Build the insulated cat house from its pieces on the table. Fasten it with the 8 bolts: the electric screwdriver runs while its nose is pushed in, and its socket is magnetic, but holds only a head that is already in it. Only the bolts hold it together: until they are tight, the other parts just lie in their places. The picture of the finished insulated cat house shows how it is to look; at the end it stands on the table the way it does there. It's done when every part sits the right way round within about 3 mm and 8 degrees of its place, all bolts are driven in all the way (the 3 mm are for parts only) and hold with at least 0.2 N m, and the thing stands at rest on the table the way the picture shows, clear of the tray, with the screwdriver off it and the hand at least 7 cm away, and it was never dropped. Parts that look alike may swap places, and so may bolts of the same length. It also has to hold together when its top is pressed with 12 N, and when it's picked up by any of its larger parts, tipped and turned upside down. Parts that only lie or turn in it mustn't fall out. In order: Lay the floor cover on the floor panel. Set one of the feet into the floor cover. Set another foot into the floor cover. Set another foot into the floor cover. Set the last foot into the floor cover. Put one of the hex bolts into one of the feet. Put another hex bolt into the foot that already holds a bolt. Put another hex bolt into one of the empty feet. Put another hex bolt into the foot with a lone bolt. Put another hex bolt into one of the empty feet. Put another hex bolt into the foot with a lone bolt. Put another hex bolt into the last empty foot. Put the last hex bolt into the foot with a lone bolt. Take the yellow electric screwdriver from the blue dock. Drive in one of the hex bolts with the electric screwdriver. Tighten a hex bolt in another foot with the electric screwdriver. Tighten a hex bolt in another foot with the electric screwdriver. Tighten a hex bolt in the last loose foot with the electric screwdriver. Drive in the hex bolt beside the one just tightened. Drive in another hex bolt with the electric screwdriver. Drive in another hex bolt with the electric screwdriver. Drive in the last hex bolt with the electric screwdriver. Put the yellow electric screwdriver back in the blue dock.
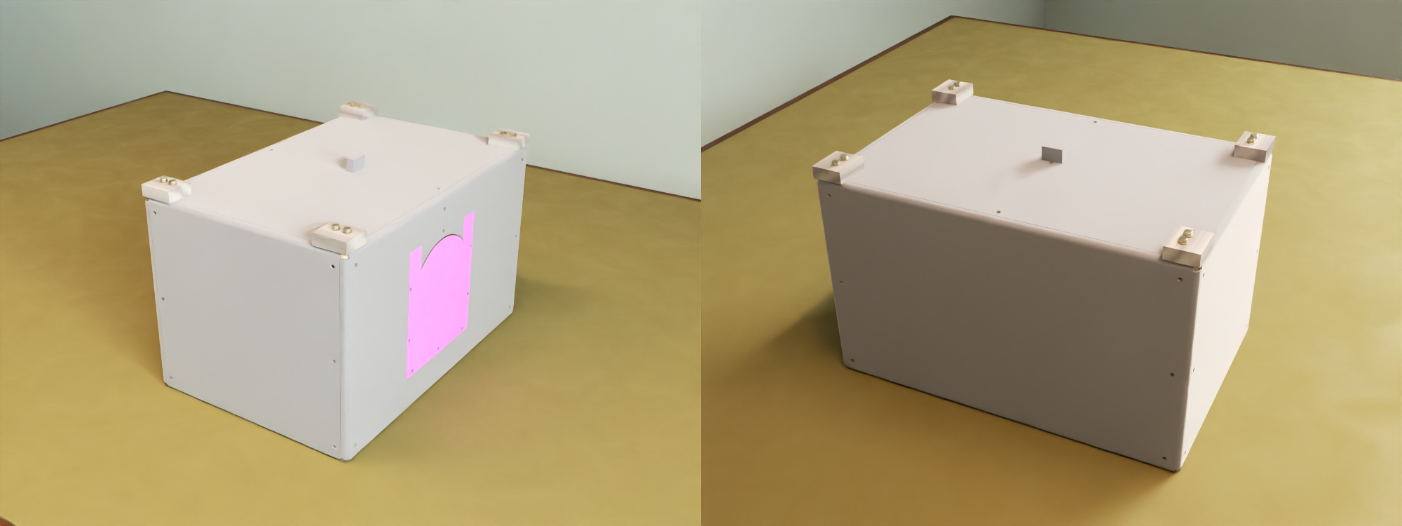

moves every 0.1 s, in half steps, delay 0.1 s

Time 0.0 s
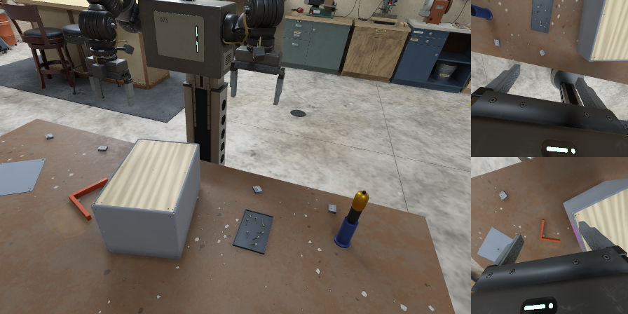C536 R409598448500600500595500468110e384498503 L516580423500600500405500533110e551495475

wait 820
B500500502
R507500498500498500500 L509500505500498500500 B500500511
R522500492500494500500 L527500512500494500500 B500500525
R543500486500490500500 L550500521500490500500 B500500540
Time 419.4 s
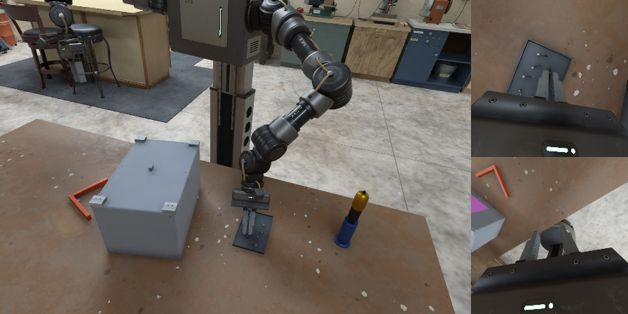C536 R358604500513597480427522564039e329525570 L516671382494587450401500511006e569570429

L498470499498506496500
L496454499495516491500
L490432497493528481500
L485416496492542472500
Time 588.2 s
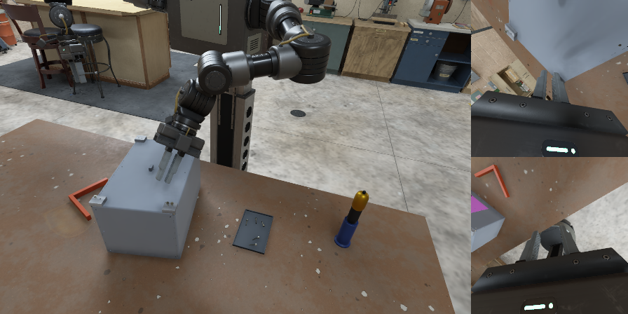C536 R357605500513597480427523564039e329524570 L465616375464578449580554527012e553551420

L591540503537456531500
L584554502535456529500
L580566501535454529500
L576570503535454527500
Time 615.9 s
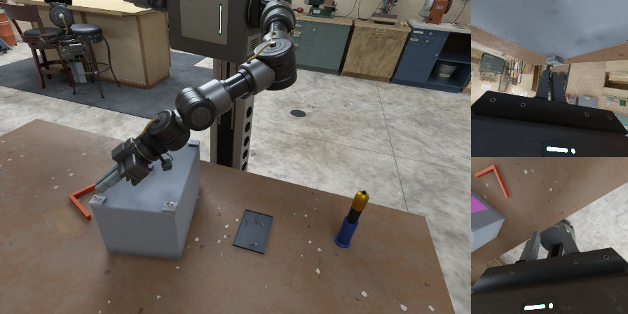C536 R357605500513597480427522564039e329524570 L423617368424559473535502406006e526555419

L502508494
L503508497
L501508498
hold
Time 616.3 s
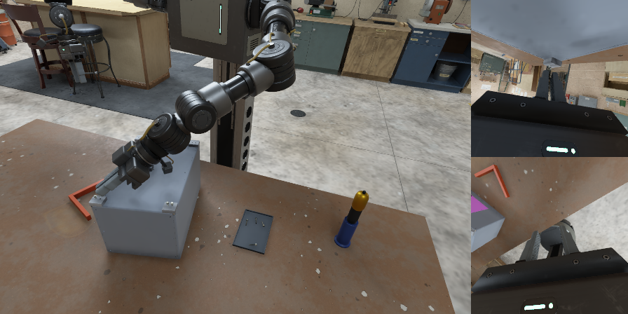C536 R357605500513597480427522564039e329524570 L424618367424559473535502406006e526556420

L500504500
L500504500
L500504500
L501504498
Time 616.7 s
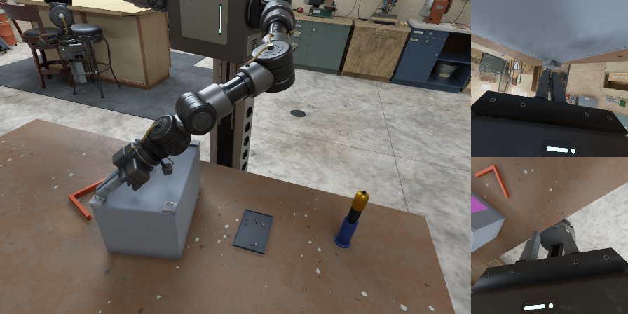C536 R357605500513597480427522564039e329524570 L424619367424559473535502406006e525556420

L501504498
L500504500
L500504500
hold
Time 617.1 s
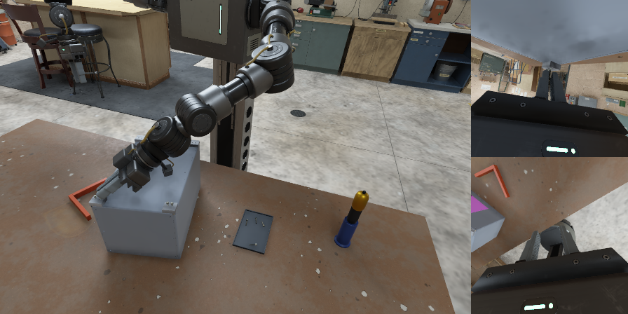C536 R357605500513597480427522564039e329524570 L424620367424559473535502406006e525557420

L502504501
hold
L500502500
hold
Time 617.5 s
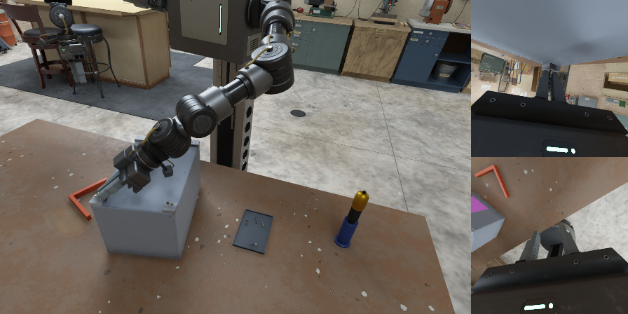C536 R357605500513597480427522564039e329524570 L424621367424559473535502406006e525557420

L500500500
hold
hold
hold
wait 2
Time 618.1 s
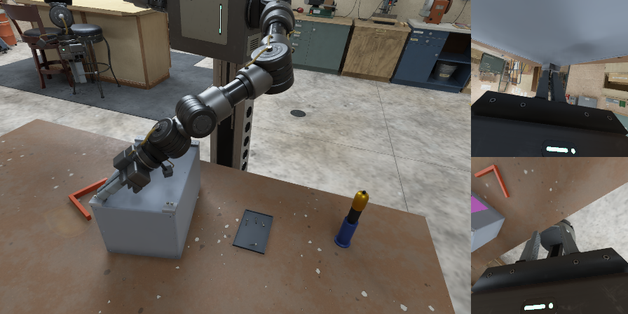C536 R357605500513597480427522564039e329524570 L424621367424559473535502406006e525557420

hold
hold
hold
hold
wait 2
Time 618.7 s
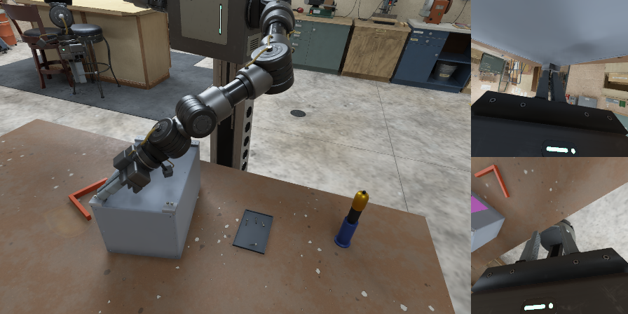C536 R357605500513597480427522564039e329524570 L424621367424559473535502406006e525557420

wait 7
L500500500500500500514
L500500500500500500506
hold
hold
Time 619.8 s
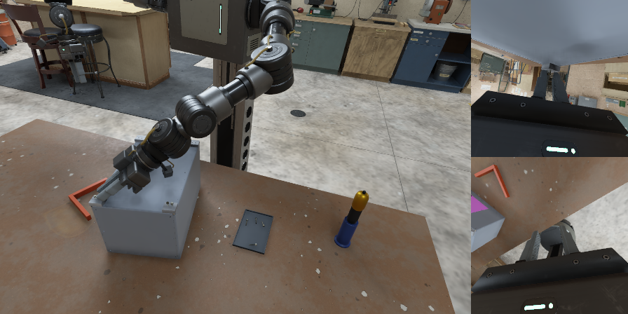C536 R357605500513597480427522564039e329524570 L424621367424559473535502406012e525557420

hold
hold
hold
hold
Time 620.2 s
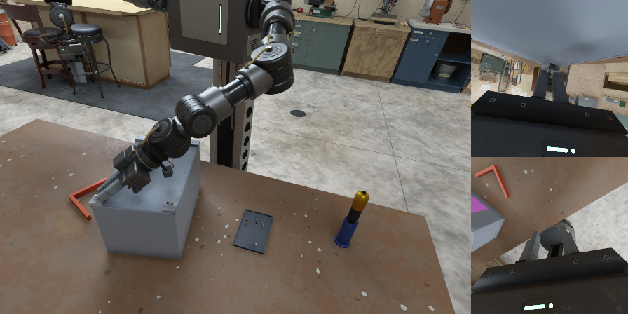C536 R357605500513597480427522564039e329524570 L424621367424559473535502406012e525557420

hold
hold
hold
hold
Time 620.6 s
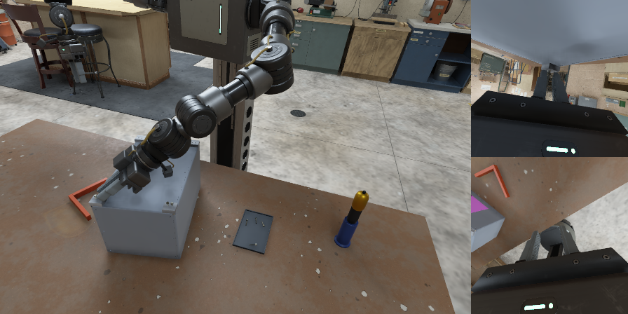C536 R357605500513597480427522564039e329524570 L424621367424559473535502406012e525557420

hold
hold
hold
hold
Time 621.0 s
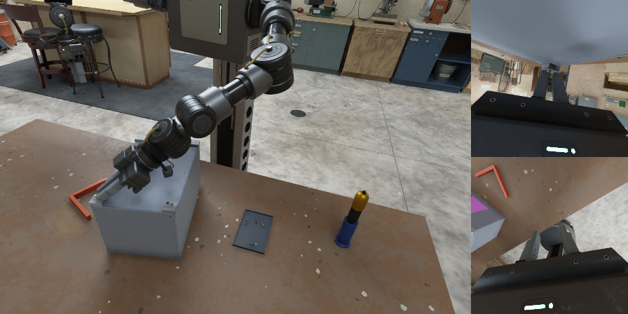C536 R357605500513597480427522564039e329524570 L424621367424559473535502406012e525557420

hold
hold
hold
hold
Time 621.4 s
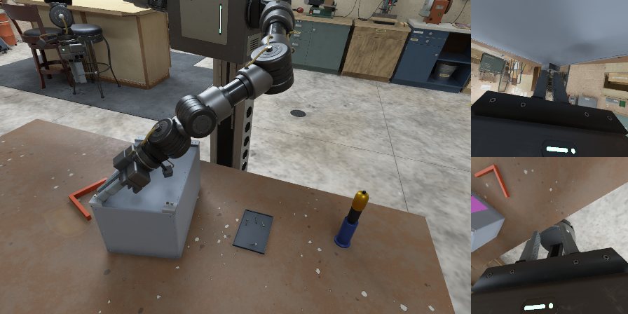C536 R357605500513597480427522564039e329524570 L424621367424559473535502406012e525557420

hold
hold
hold
hold
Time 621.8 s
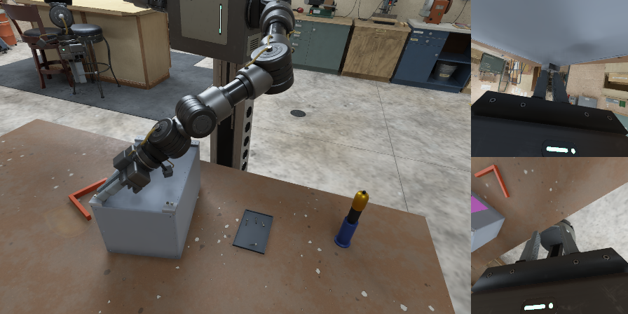C536 R357605500513597480427522564039e329524570 L424621367424559473535502406012e525557420

hold
hold
hold
hold
